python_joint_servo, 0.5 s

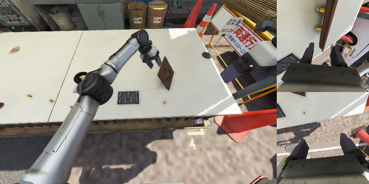R joints 106 67 -72 117 112 -115 56, 389 -342 362, 0 0 -100, 0 -100 0, 94. L joints 81 -8 -66 35 101 -86 16, 631 -126 168, -25 -57 -78, -30 -72 62, 50. Torso joints 230. Base. Head -2 63. Camera 223 -3 599, 45 -2 -89, -4 -100 0
right.servo_j([1.852, 1.167, -1.263, 2.049, 1.958, -2.010, 0.986])
right.gripper.move(0.094)
left.servo_j([1.409, -0.135, -1.152, 0.603, 1.766, -1.494, 0.288])
left.gripper.move(0.050)
torso.move(0.230)
base.move(0.000, 0.000, 0.000)
head.move(-0.042, 1.099)

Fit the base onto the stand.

left.servo_j([1.400, -0.155, -1.148, 0.576, 1.760, -1.478, 0.269])
